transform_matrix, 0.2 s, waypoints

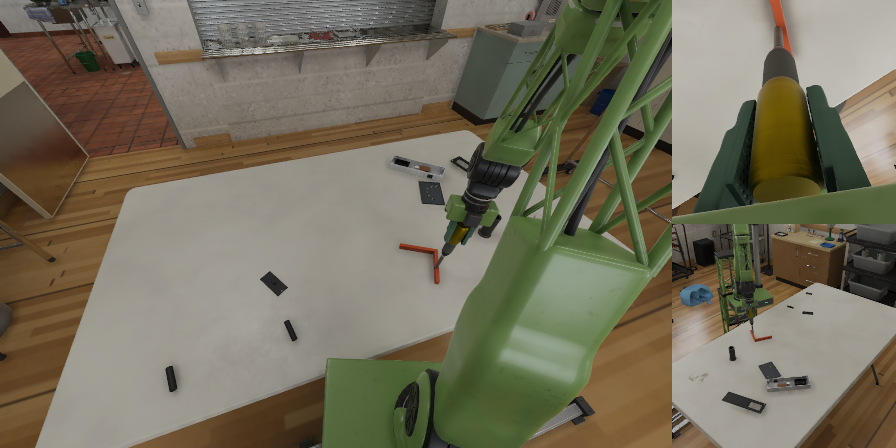R 480 -126 174, -12 6 -99, -17 -98 -4, 35. Base. Head 2 48. Camera 19 198 746, 67 2 -74, 3 -100 0
matrix: 0.978 -0.169 -0.124 0.480 -0.162 -0.985 0.063 -0.126 -0.133 -0.041 -0.990 0.174; gripper: 0.035
base: 0.000 0.000 0.000
head: 0.034 0.836

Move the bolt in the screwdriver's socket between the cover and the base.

matrix: 0.976 -0.170 -0.134 0.479 -0.168 -0.985 0.028 -0.129 -0.136 -0.005 -0.991 0.174; gripper: 0.000
